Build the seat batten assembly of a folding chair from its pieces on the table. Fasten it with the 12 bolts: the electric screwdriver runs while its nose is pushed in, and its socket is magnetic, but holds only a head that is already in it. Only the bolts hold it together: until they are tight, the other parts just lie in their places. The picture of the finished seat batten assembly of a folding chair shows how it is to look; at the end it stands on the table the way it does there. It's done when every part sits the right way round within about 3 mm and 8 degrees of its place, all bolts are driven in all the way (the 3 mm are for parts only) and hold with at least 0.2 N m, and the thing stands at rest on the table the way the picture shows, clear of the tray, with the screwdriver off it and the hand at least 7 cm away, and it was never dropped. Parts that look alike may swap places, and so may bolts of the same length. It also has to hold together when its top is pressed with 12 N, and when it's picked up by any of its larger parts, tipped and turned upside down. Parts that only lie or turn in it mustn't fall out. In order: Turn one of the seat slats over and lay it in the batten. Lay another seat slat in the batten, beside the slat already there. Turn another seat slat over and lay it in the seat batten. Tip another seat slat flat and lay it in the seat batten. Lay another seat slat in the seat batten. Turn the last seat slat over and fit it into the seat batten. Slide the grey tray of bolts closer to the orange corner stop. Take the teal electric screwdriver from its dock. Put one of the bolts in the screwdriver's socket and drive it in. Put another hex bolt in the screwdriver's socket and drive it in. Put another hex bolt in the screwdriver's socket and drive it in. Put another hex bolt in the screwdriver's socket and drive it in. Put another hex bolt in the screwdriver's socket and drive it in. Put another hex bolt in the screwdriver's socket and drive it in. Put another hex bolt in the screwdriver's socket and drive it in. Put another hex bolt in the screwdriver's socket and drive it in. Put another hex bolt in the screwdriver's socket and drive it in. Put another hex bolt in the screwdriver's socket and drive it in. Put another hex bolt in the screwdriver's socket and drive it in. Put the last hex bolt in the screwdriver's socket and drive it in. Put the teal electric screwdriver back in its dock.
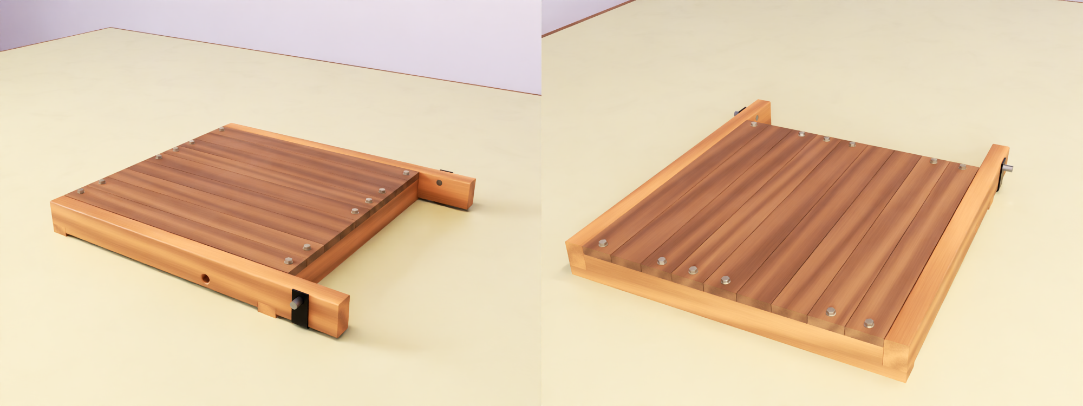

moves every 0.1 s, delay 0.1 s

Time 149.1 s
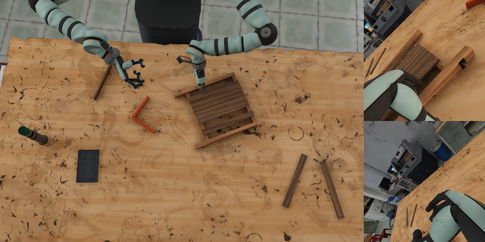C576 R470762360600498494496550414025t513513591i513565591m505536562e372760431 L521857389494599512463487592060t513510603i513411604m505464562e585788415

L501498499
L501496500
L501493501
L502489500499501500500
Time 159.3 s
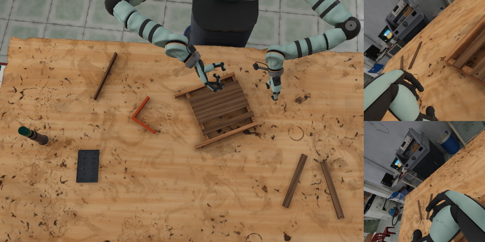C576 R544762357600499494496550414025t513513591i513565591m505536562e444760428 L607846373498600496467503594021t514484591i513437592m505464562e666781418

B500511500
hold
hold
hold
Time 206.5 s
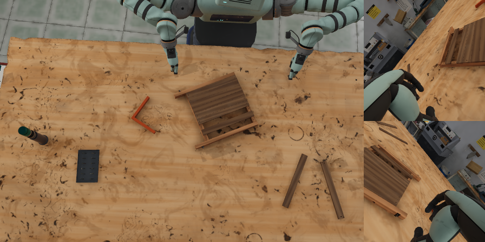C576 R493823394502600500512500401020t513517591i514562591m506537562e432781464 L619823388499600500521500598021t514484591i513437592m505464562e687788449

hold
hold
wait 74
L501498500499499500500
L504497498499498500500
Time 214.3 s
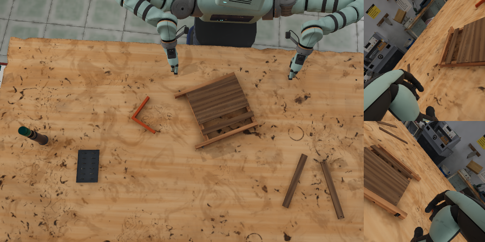C576 R493823394502600500512500401020t513517591i514562591m506537562e432781464 L619823388499600499521501598021t514484591i513437592m505464562e687788450

L508495496498496500500
L512492494497494500500
L516491491497493501500
L521490489497491502500e503505505
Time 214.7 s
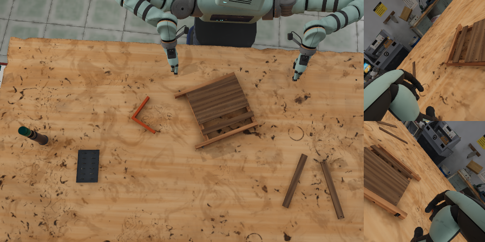C576 R493823394502600500512500401020t513517591i514562591m506537562e432781464 L624820385498600496513504599021t514484591i513437592m505464562e688788452

L525488487496488502500
L529487486495486502500
L533487486494485503500e504509508
L537486486494485505500e506514508
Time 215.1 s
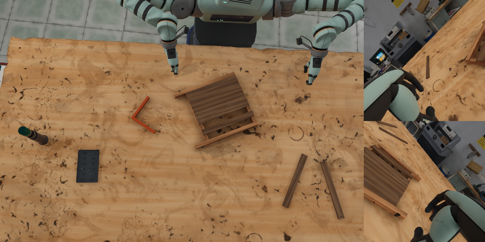C576 R493823394502600500512500401020t513517591i514562591m506537562e432781464 L636815378495599488492511599021t514484591i513437592m505464562e690791456

L541488486495484506500e506516507
L543491487495482507500e505517505
L544495487495482508500e505522502
L544499486496482509500e505524499
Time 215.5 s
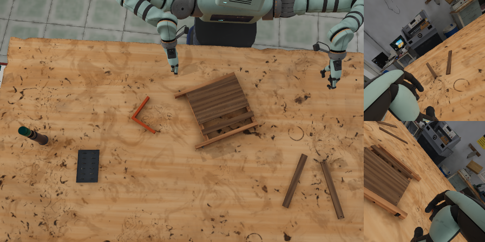C576 R493823394502600500512500401020t513517591i514562591m506537562e432781464 L655812371487597479465515593021t514484591i513437592m505464562e692800459

L542504486497482511500e504526495
L538509484497483512500e503528491
L533514481498485512500e501529485
Re497502495 L526518478500487511500e499528479
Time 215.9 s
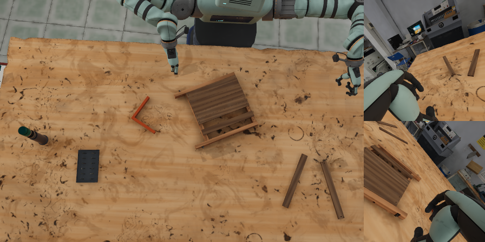C576 R493823394502600500512500401020t513517591i514562591m506537562e433781465 L672816363476593472441509580021t514484591i513437592m505464562e694812455

L518522474501488511500e497528473
Re497500496 L507522471502490510500e493522469
L499526468503492510500e490524463
L489520464503494508500e487515461
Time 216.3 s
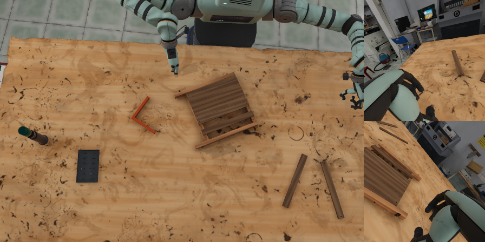C576 R493823394502600500512500401020t513517591i514562591m506537562e432781464 L676826349464589471429494570021t514484591i513437592m505464562e691823442

L482521464505494507500e483514457
L475515464505494505500
L470510465505495503500
L467505467505495502500
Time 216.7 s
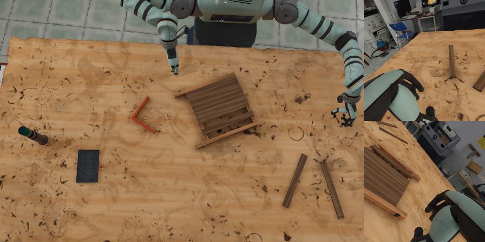C576 R493823394502600500512500401020t513517591i514562591m506537562e432781463 L665834333459588477425482563021t514484591i513437592m505464562e683825423

L466500469504495499500e473493458
L466494472503495497500e473486462
L468488476502494495500e473482466
L471483479501494494500e473480470
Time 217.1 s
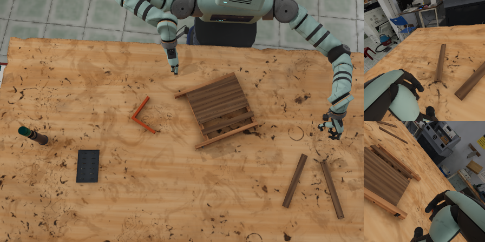C576 R493823394502600500512500401020t513517591i514562591m506537562e432781464 L651833320465591480419481556021t514484591i513437592m505464562e671819406

L475480483500494493500e474479475
L479479486499494493500e476479479
L482478489498494493500e478480483
L486478492497495493500
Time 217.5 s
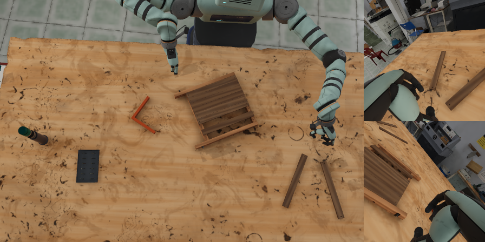C576 R493823394502600500512500401020t513517591i514562591m506537562e432781464 L641825312477594476413490548021t514484591i513437592m505464562e661810397

L489479494497495494500e483483490
L492482496498496495500
L495485498498497496500
L497490500498498497500e493493497
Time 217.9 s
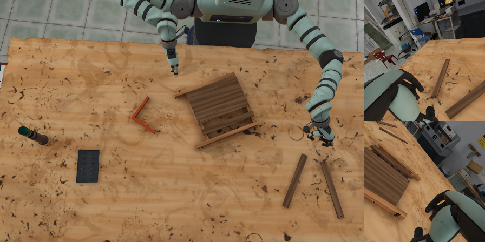C576 R493823394502600500512500401020t513517591i514562591m506537562e432781464 L637817310486595472410499543021t514484591i513437592m505464562e655804394

L498495500
hold
hold
hold
hold
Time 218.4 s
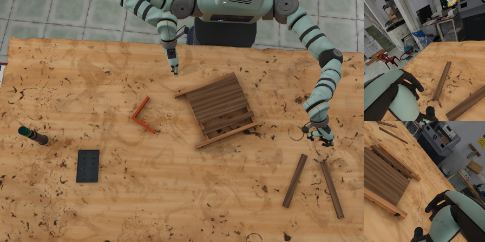C576 R493823394502600500512500401020t513517591i514562591m506537562e432781464 L637816309487595471409501542021t514484591i513437592m505464562e654802394

hold
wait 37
R498497499 L500501502t500501500
R496493493e496512486 L500505501
R492489484 L499513499
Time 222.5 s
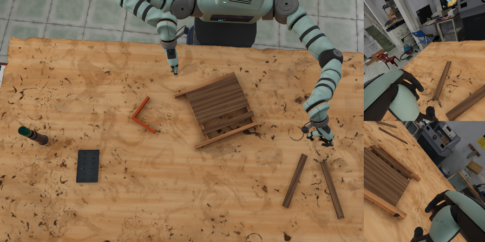C576 R492822392502600500512500401020t513517591i514562591m506537562e431782461 L637818309487595471409501542021t514484591i513437592m505464562e655803394

R487483472 L498522497
R485478466 L498531496
R487477466 L498539495
R489480470 L498543494
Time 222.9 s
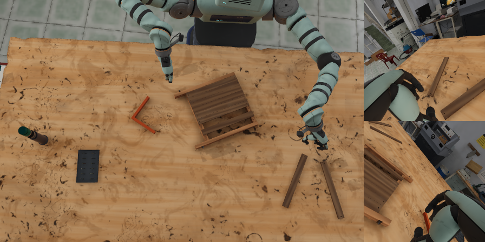C576 R486814378502600501512501401020t513517591i514562591m506537562e439772460 L636832307487595471409501542022t514485591i513437592m505464562e655810393

R492486479 L497544493
R495492489 L496540494
R498495497 L497532496
L498524499
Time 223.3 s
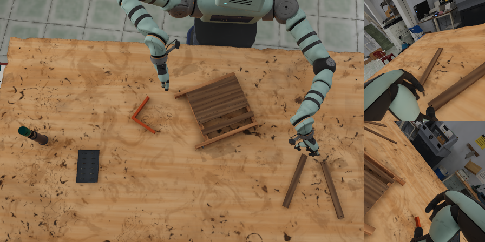C576 R484811371502600500513500401020t513517591i514562591m506537562e442768457 L634850303487595471409500542022t514485591i513437592m505464562e653818393

L499515500
L499508500
hold
hold
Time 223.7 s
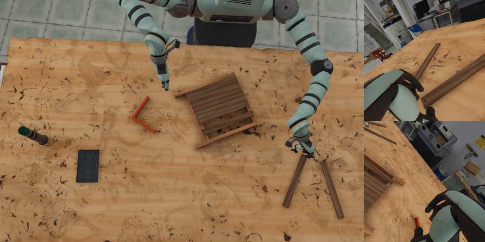C576 R484810371502600500512500401020t513517591i514562591m506537562e442768458 L634855303487595471409500542022t514485591i513437592m505464562e653821393

hold
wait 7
L502501499
L505505496
L508511492
